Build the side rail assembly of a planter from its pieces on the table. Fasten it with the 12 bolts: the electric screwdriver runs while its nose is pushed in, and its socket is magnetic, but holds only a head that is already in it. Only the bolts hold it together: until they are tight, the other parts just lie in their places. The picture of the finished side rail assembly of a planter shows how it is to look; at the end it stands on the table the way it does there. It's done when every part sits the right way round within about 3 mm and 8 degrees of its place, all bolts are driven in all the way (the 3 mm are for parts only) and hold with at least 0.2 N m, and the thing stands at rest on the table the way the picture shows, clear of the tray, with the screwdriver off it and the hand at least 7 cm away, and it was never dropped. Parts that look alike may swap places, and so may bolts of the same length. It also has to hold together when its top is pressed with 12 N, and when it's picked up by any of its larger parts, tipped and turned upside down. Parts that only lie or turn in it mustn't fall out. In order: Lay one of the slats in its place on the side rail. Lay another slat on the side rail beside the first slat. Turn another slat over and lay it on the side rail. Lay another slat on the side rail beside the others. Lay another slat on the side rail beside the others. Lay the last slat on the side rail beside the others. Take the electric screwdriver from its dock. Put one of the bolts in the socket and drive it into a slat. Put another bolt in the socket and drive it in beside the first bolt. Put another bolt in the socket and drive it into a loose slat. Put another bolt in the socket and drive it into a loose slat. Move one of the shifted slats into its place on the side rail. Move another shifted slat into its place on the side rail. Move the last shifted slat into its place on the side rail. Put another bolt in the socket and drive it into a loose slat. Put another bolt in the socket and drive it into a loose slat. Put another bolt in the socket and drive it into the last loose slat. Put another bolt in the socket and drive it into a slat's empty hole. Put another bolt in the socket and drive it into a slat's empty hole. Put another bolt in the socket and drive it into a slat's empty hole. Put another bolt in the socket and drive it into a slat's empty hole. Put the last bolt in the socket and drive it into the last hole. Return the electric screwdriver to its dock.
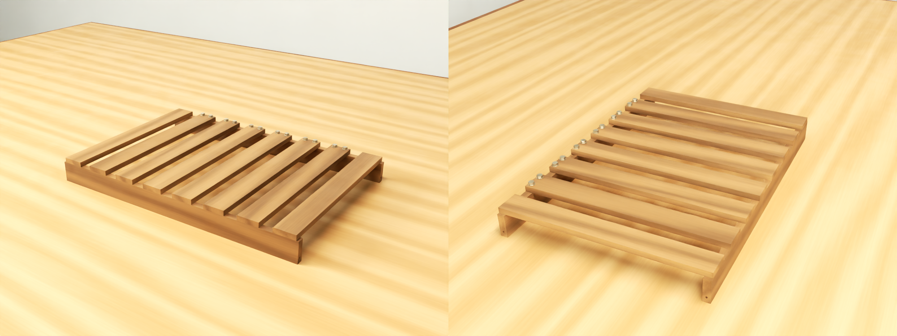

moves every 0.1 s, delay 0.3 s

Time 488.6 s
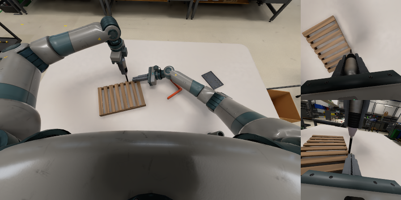C565 R472665370407536505505500600002e592625306 L463639368499600501506499600036e388576328

hold
hold
hold
hold
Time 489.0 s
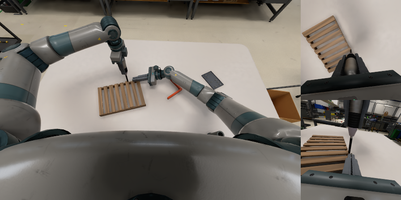C565 R472665370407536505505500600002e592625306 L463639368499600501506499600036e388576328

hold
hold
hold
hold
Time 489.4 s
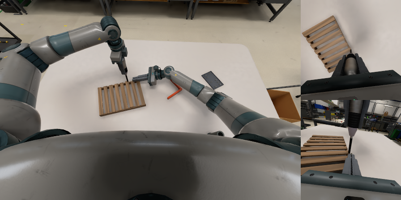C565 R472665370407536505505500600002e592625306 L463639368499600501506499600036e388576328

hold
hold
hold
hold
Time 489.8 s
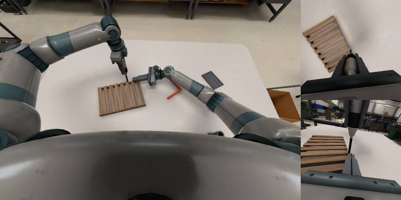C565 R472665370407536505505500600002e592625306 L463639368499600501506499600036e388576328

hold
hold
hold
hold
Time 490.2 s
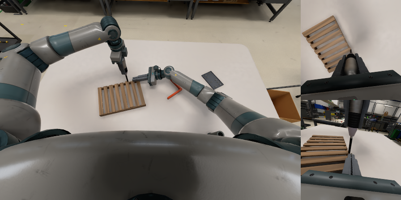C565 R472665370407536505505500600002e592625306 L463639368499600501506499600036e388576328

hold
hold
hold
hold
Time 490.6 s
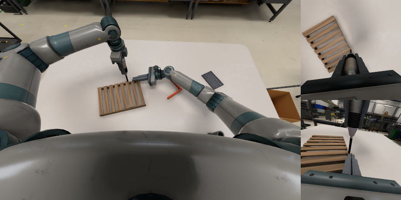C565 R472665370407536505505500600002e592625306 L463639368499600501506499600036e388576328

hold
hold
hold
hold
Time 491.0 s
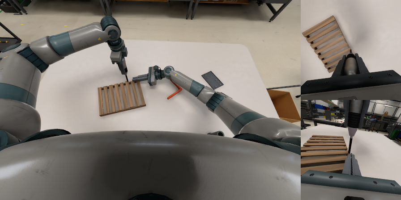C565 R472665370407536505505500600002e592625306 L463639368499600501506499600036e388576328

hold
hold
hold
hold
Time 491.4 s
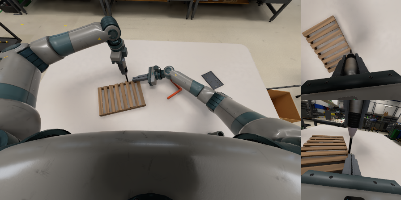C565 R472665370407536505505500600002e592625306 L463639368499600501506499600036e388576328

hold
hold
hold
hold
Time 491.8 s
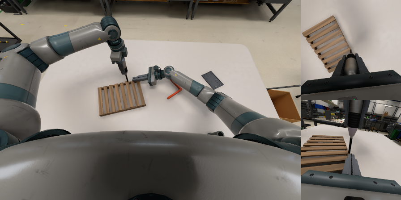C565 R472665370407536505505500600002e592625306 L463639368499600501506499600036e388575328

hold
hold
hold
hold
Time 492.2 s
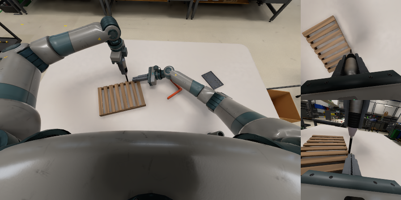C565 R472665370407536505505500600002e592625306 L463639368499600501506499600036e388575328

hold
hold
hold
hold
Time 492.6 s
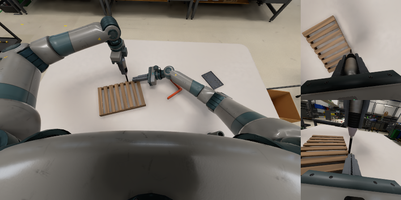C565 R472665370407536505505500600002e592625306 L463639368499600501506499600036e388576328

hold
hold
hold
hold
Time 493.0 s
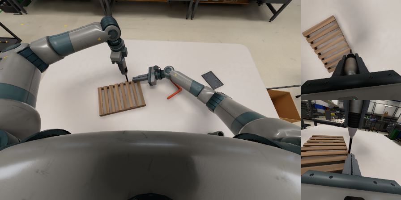C565 R472665370407536505505500600002e592625306 L463639368499600501506499600036e388575328

hold
hold
hold
hold
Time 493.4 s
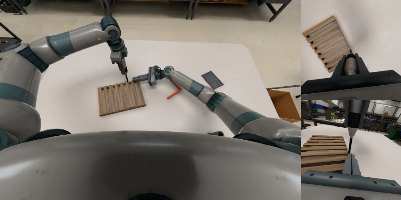C565 R472665370407536505505500600002e592625306 L463639368499600501506499600036e388575328

hold
hold
hold
hold
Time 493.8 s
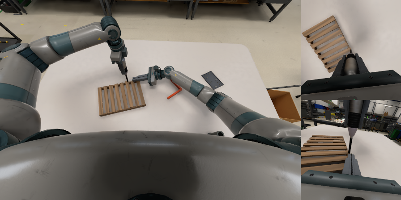C565 R472665370407536505505500600002e592625306 L463639368499600501506499600036e388575328

hold
hold
hold
hold
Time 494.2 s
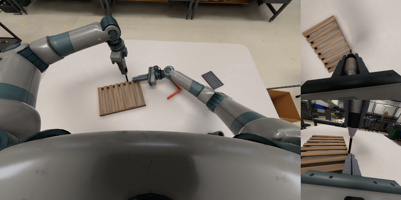C565 R472665370407536505505500600002e592625306 L463639368499600501506499600036e388575328

hold
hold
hold
hold
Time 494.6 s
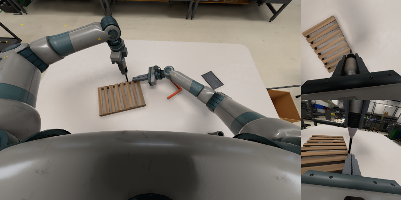C565 R472665370407536505505500600002e592625306 L463639368499600501506499600036e388575328

hold
hold
hold
hold
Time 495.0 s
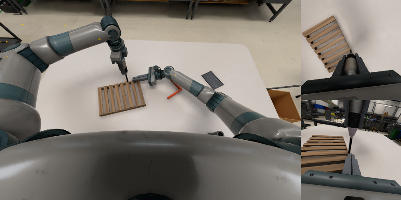C565 R472665370407536505505500600002e592625306 L463639368499600501506499600036e388575328

hold
hold
hold
hold
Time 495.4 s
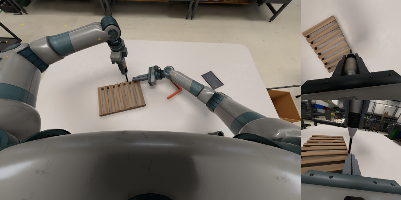C565 R472665370407536505505500600002e592625306 L463639368499600501506499600036e388575328

hold
hold
hold
hold
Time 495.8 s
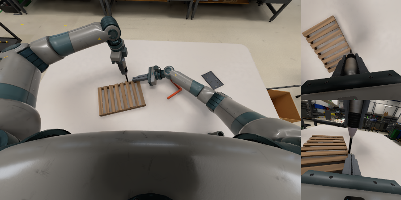C565 R472665370407536505505500600002e592625306 L463639368499600501506499600036e388575328

hold
hold
hold
hold
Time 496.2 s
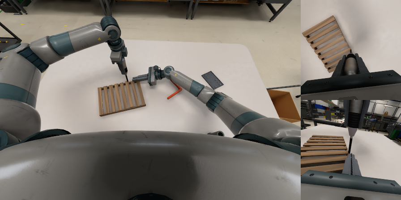C565 R472665370407536505505500600002e592625306 L463639368499600501506499600036e388575328

hold
hold
hold
hold
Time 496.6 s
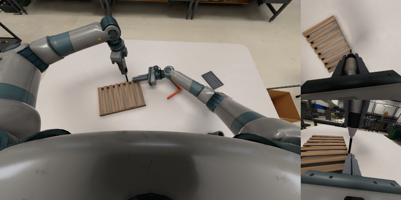C565 R472665370407536505505500600002e592625306 L463639368499600501506499600036e388575328

hold
hold
hold
hold
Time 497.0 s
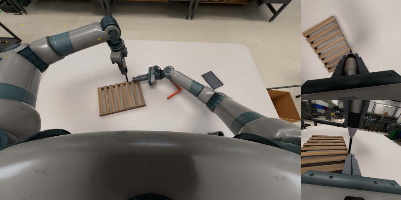C565 R472665370407536505505500600002e592625306 L463639368499600501506499600036e388575328

hold
hold
hold
hold
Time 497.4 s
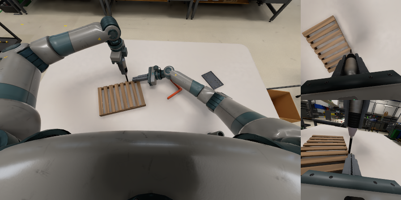C565 R472665370407536505505500600002e592625306 L463639368499600501506499600036e388575328

hold
hold
hold
hold
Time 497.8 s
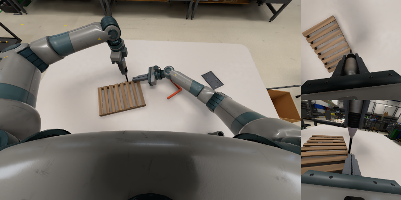C565 R472665370407536505505500600002e592625306 L463639368499600501506499600036e388575328

hold
hold
hold
hold
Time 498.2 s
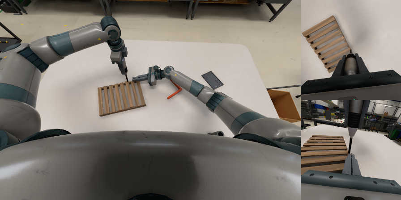C565 R472665370407536505505500600002e592625306 L463639368499600501506499600036e388575328

hold
hold
hold
hold
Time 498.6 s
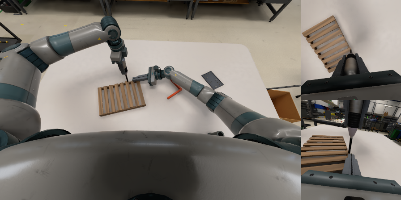C565 R472665370407536505505500600002e592625306 L463639368499600501506499600036e388575328

hold
hold
hold
hold
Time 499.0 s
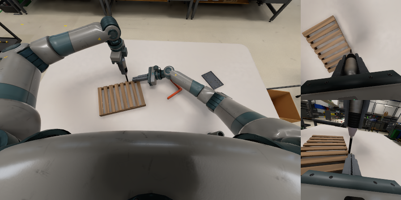C565 R472665370407536505505500600002e592625306 L463639368499600501506499600036e388575328

hold
hold
hold
hold
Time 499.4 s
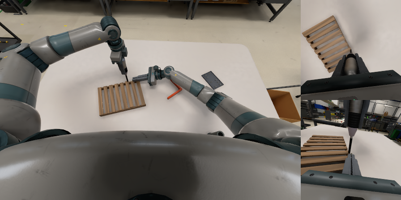C565 R472665370407536505505500600002e592625306 L463639368499600501506499600036e388575328

hold
hold
hold
hold
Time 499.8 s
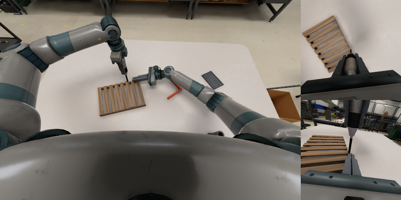C565 R472665370407536505505500600002e592625306 L463639368499600501506499600036e388575328

hold
hold
hold
hold
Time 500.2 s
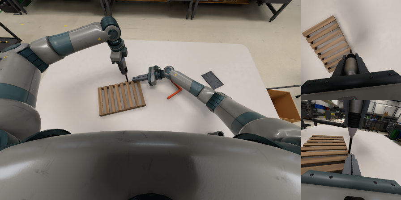C565 R472665370407536505505500600002e592625306 L463639368499600501506499600036e388575328

hold
hold
hold
hold
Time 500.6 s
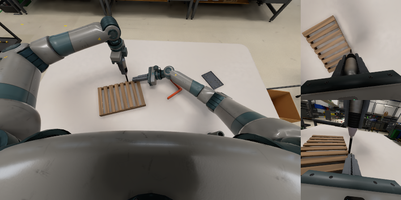C565 R472665370407536505505500600002e592625306 L463639368499600501506499600036e388575328

hold
hold
hold
hold
